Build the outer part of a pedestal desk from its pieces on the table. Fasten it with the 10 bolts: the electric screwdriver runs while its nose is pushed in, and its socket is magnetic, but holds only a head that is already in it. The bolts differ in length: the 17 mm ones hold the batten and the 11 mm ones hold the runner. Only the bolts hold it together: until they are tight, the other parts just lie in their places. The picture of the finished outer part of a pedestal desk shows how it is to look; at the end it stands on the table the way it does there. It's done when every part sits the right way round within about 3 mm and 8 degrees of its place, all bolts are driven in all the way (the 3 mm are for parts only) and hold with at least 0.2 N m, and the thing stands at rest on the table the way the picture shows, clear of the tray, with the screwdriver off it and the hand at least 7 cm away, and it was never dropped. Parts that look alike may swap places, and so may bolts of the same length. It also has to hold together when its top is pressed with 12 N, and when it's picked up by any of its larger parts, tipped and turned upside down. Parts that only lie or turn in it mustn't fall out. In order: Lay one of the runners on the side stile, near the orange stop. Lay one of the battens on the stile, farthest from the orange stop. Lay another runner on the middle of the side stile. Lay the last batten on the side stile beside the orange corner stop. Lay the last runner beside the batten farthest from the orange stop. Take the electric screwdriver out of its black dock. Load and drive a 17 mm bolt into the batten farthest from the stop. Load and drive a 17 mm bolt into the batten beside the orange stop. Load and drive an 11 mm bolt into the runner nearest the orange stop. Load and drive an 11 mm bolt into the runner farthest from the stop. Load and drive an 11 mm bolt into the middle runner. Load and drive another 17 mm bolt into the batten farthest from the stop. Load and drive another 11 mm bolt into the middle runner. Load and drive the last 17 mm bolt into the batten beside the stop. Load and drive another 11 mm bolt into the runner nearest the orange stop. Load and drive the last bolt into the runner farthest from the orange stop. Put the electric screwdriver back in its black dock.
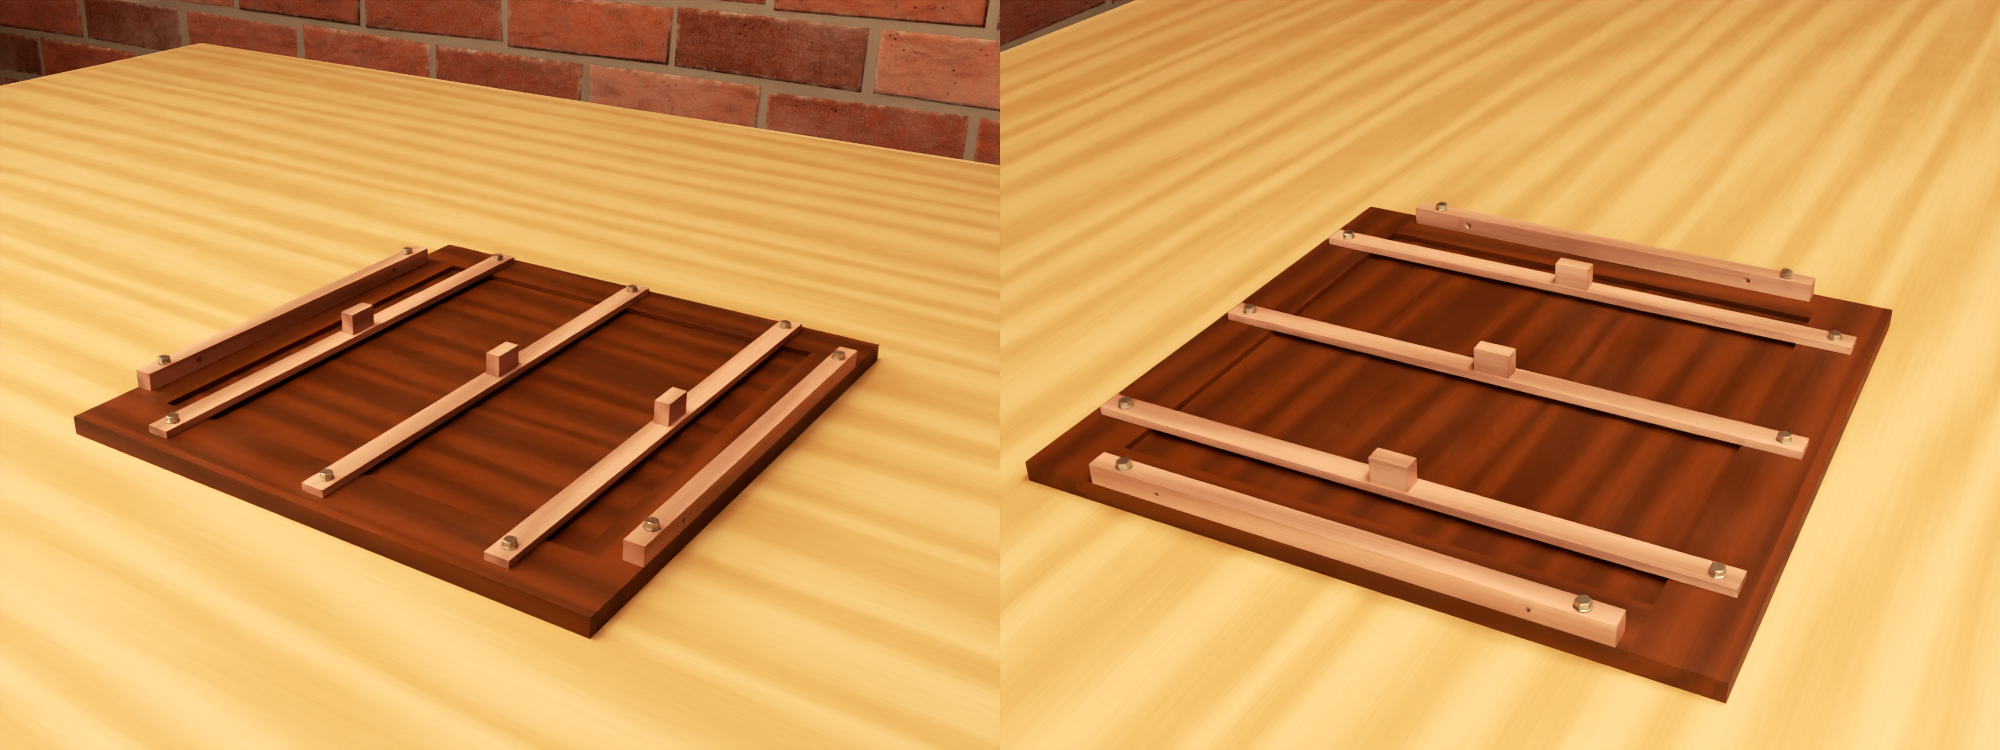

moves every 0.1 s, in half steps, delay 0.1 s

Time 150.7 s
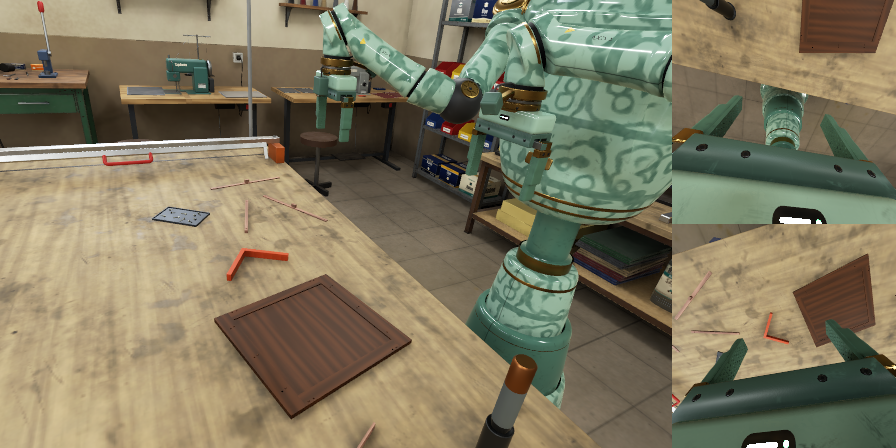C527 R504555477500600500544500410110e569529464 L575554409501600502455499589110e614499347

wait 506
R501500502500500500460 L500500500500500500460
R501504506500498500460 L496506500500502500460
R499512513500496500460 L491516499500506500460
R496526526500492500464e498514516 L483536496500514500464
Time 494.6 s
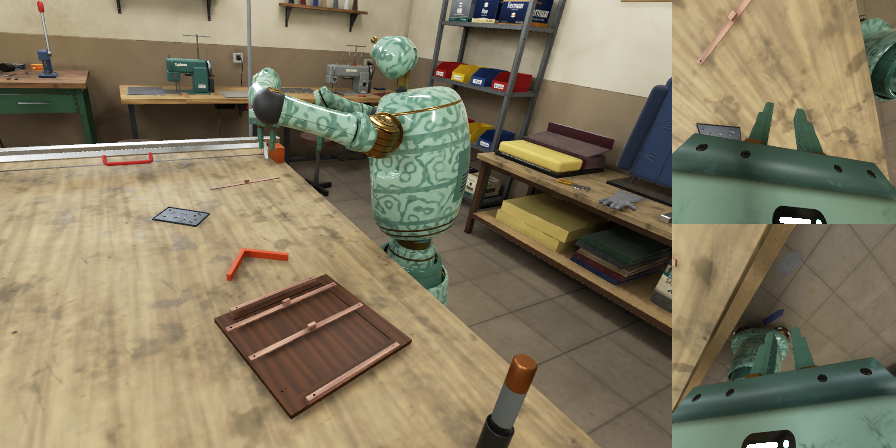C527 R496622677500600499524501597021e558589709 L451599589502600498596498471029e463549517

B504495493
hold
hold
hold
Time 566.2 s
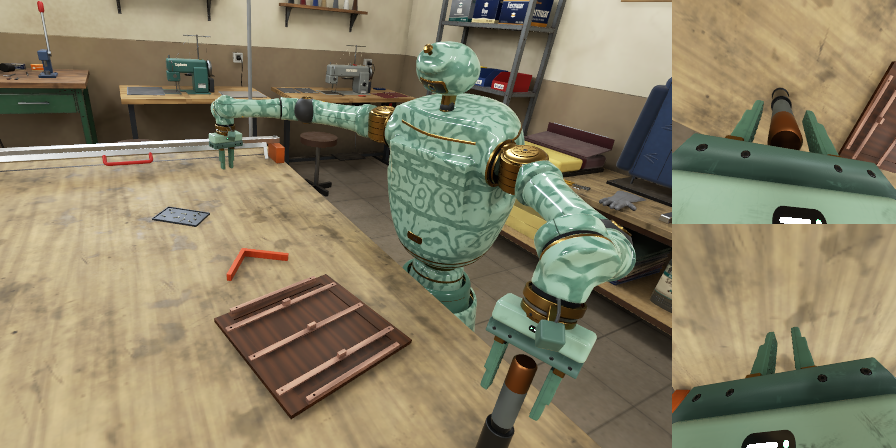C527 R411627607500600500424500435021e482570617 L568606342485598487427498569055e624575399

L503504501
hold
hold
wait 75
L501500502500500500460
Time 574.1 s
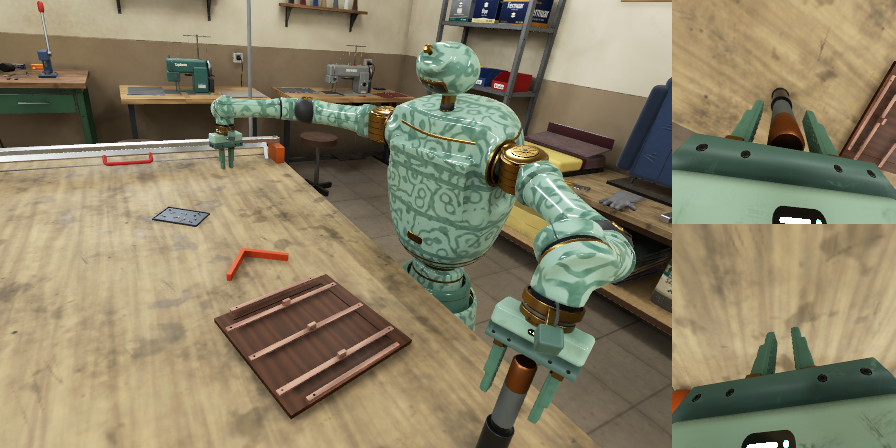C527 R411627607500600500424500435021e482570617 L568607342485598487427498569055e624575400

L501500502500500500460
L502498499500500500460
L500498500500502500470
hold
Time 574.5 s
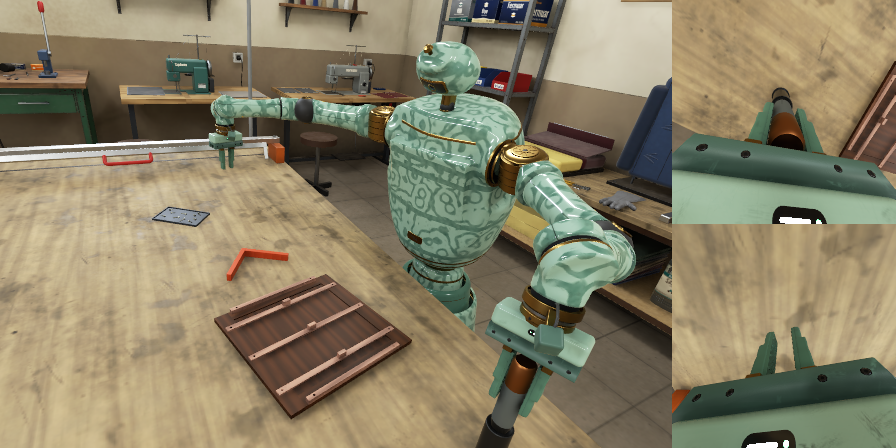C527 R411627607500600500424500435021e482570617 L568607342485598487427498569030e624575400

L500498500500500500500
hold
L501492502
L501482502
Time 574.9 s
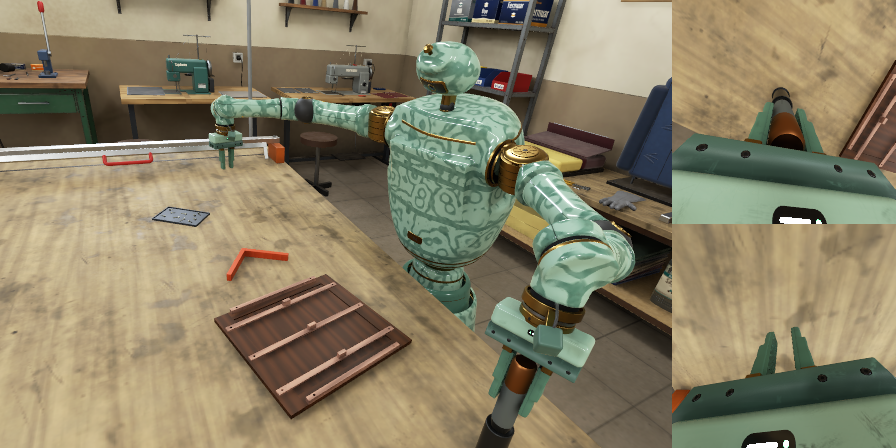C527 R411627607500600500424500435021e482570617 L568607342486598487428499569030e624575399

L501460502
L500438500
L500422500
L499410503
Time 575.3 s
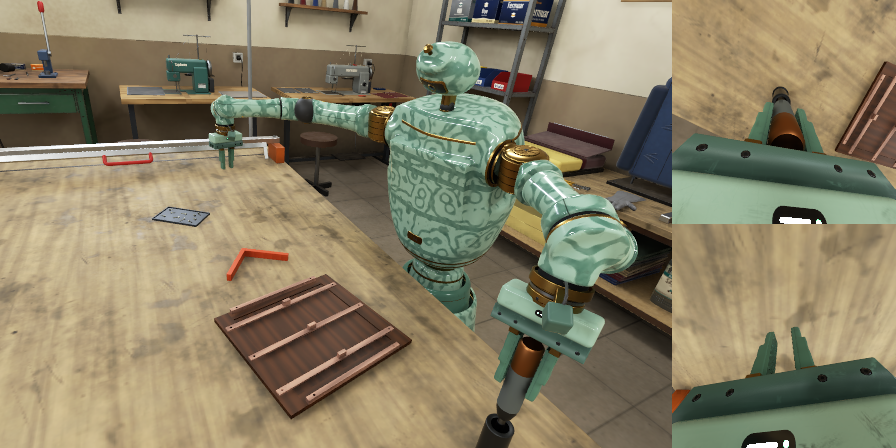C527 R411627607500600500424500435021e482570617 L568597342485598487428498569030e622572399

L498404505
L499402507
L497406514
L492414527
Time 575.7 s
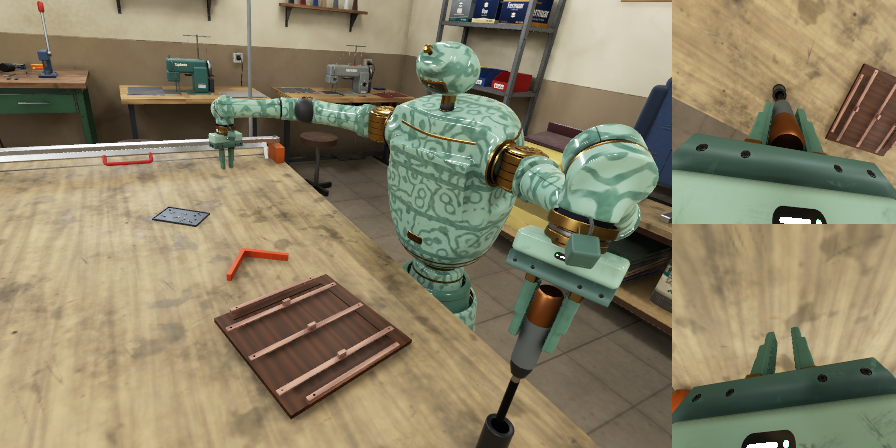C527 R411627607500600500424500435021e482570617 L568577343485598487428498569030e616561399

L485434547e514456507
Re500492500 L478462570
L477492584
L477510588
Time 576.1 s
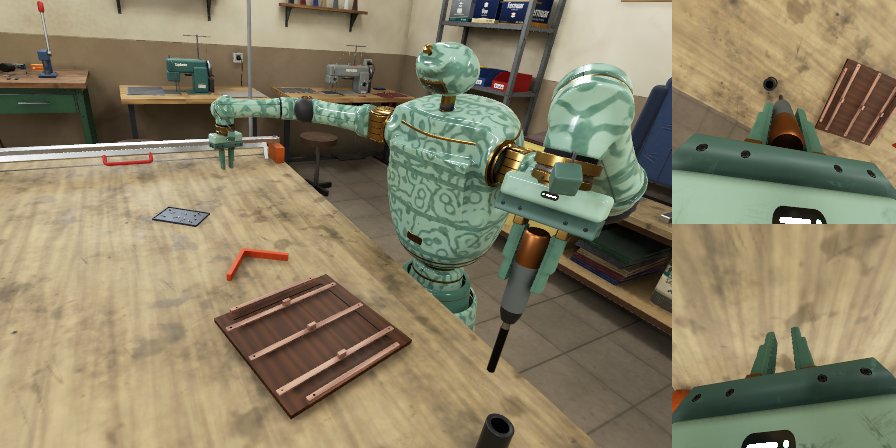C527 R411627607500600500424500435021e482569617 L564565355485598486428499569030e618552401

L476520591
L474524592
L476522591
L478518587
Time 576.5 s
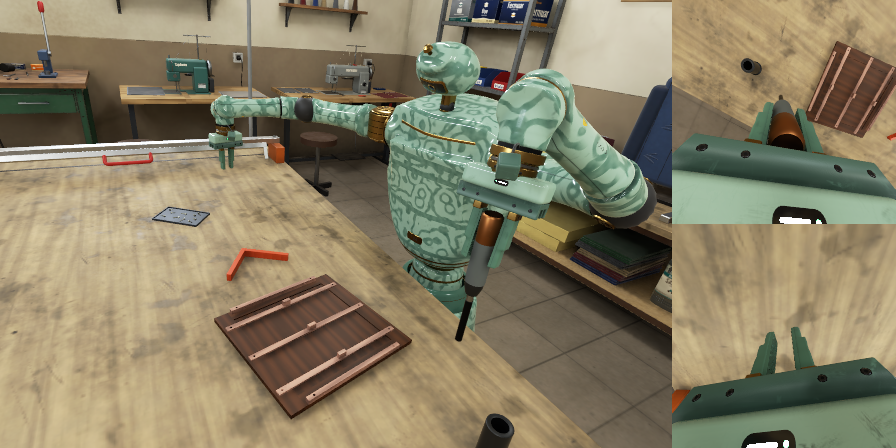C527 R411627607500600500424500435021e482569617 L558570374485598486428499569030e625554400

L481518584
L481520578
L482516564
L485512552
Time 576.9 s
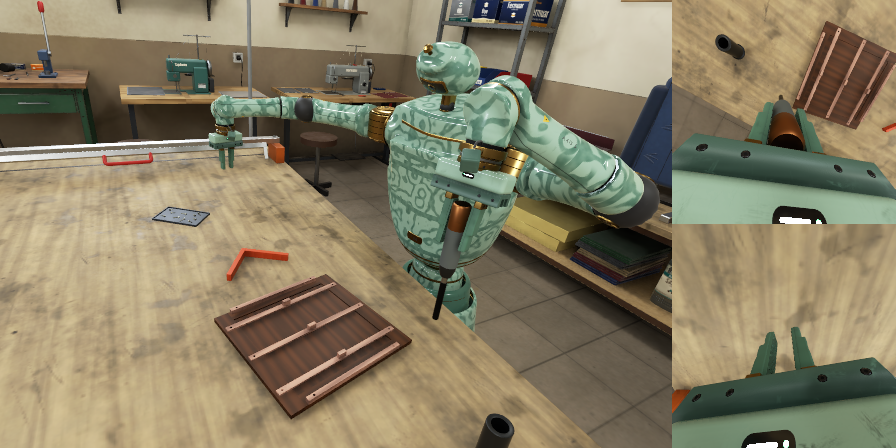C527 R411627607500600500424500435021e482569617 L553574391486598486428499569030e627553401

L490508537
L493504525
L497500512
hold
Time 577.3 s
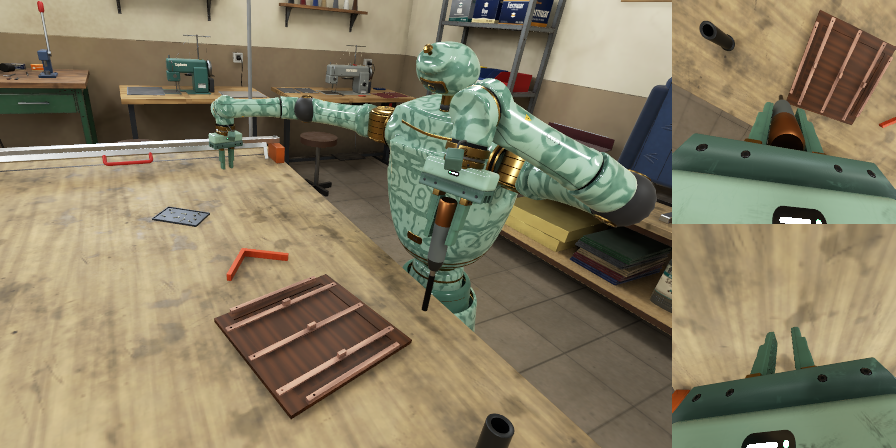C527 R411627607500600500424500435021e482569617 L551576398486598487428499569030e625553401

L501498502
hold
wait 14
B499498505
B497492516
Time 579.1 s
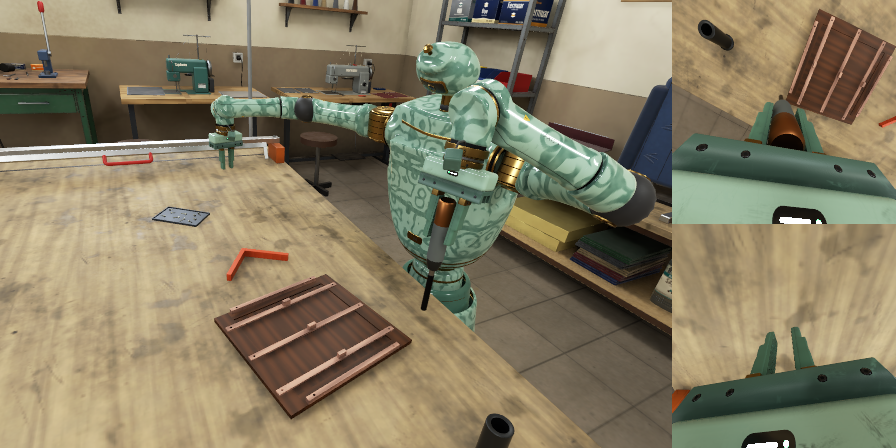C527 R411627607500600500424500435021e482569617 L551576398486598487428499569030e625553401

B494485531
B492478545
B490472557
B489468565
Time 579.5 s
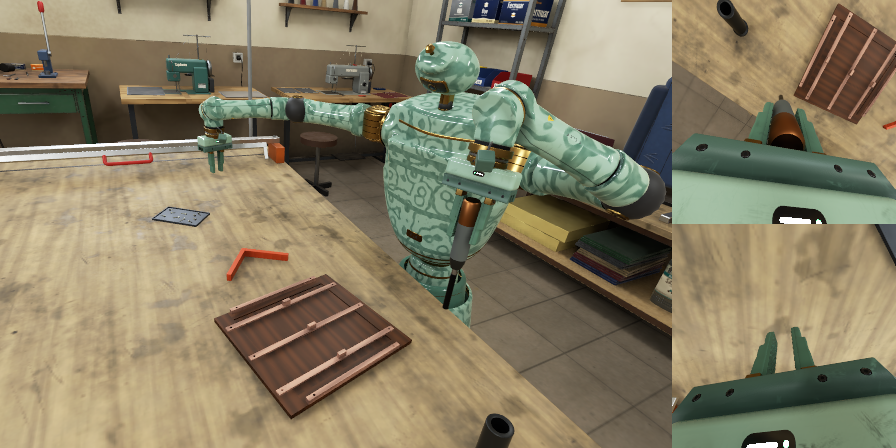C527 R403627593500600500432500427021e474569612 L565576400487598485420499561030e635553409

B489466568
B489467568
B489469565
B490472557
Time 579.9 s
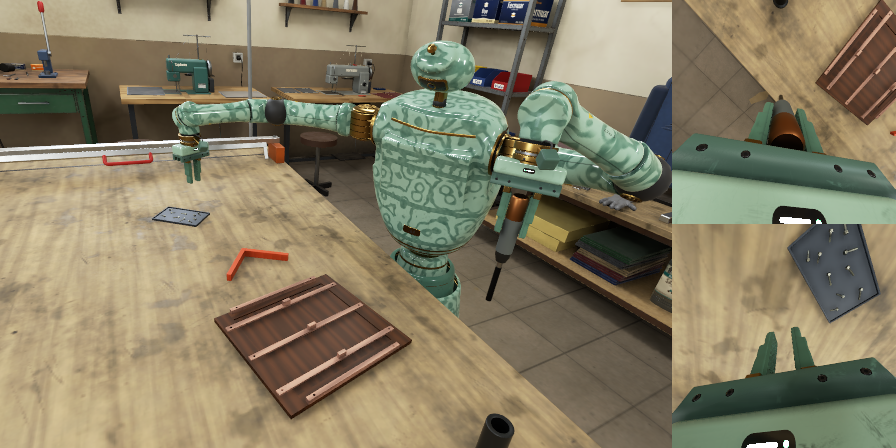C527 R392627564500600500448500415021e458569598 L589576409490598483410499543030e656553432

B492477546
B494485531
B497492516
hold
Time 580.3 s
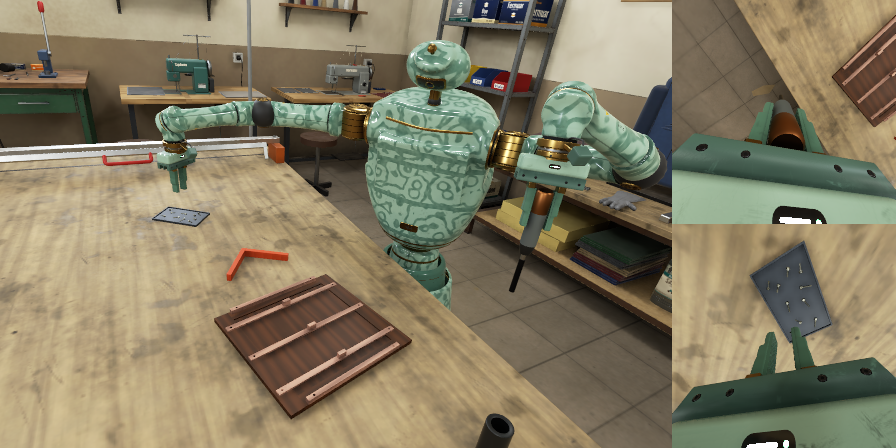C527 R388627547500600500459500409021e448569586 L603576417493598482405499532030e668553450

hold
hold
hold
hold
hold
